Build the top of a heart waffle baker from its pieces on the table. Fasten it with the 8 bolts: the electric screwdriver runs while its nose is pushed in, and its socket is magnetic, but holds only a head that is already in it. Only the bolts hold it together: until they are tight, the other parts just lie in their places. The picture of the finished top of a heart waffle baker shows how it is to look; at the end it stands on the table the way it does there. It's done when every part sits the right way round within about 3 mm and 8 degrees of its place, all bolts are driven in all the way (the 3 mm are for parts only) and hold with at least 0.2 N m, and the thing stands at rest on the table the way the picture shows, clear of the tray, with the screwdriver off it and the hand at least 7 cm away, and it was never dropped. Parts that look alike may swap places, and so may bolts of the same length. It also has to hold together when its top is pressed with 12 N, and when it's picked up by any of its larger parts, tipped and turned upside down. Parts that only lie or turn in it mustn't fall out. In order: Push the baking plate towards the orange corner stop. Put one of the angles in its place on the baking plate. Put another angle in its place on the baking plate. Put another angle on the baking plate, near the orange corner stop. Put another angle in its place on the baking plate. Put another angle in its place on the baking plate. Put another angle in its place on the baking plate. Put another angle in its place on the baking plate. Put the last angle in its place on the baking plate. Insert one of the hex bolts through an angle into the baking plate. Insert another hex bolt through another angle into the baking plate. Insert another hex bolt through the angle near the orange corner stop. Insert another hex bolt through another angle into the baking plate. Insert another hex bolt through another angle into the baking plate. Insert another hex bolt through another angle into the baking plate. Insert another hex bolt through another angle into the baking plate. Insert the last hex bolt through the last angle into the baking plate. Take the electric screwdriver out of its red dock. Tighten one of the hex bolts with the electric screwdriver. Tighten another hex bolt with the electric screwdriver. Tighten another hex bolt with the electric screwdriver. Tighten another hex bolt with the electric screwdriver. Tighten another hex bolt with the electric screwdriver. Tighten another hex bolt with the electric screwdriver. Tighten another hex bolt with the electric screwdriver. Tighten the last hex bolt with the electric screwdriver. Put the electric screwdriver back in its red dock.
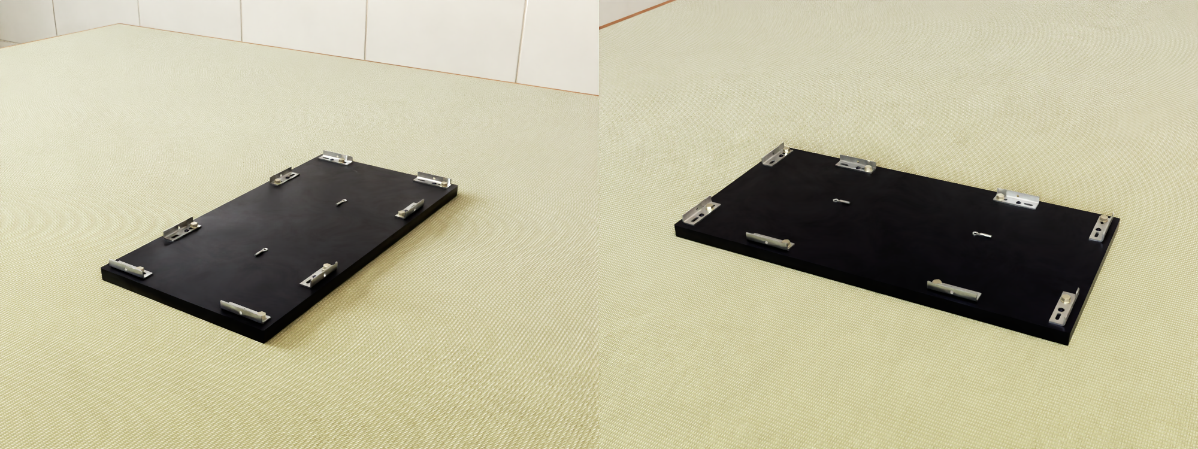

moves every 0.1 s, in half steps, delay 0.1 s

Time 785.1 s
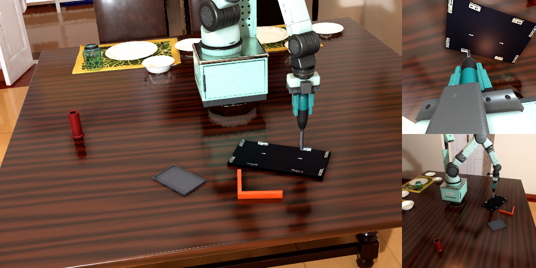C530 R569703629500600500400500496035e546578671

hold
hold
hold
hold
hold
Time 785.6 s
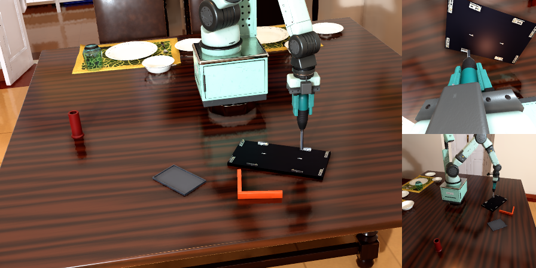C530 R569702629500600500400500496035e546578671

hold
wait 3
R499492502
R499472502
R499472502
R500482500
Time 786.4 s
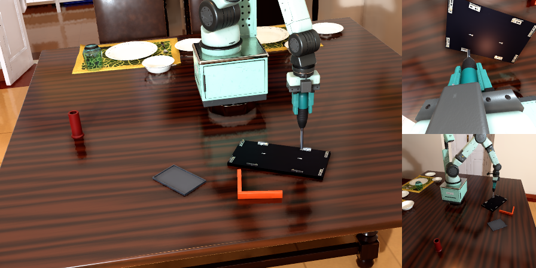C530 R569699629500600500400500496035e545576673

hold
hold
hold
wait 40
R497494501
R493486501500498500500
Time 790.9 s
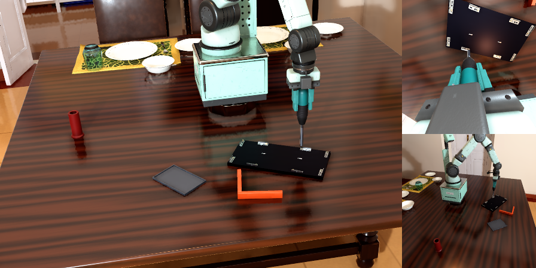C530 R569698629500600500400500496035e544575674

R478480506500494500500
R461480512500486500500
R438486520500478500500
R420492526500472500500
R414496530502470501500
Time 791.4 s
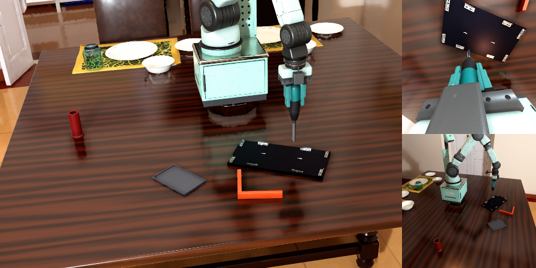C530 R559695632501600499401500484035e535569676

R422498529502472501500
R439502523500478500500
R460504514500486500500
R480506507
R490506503
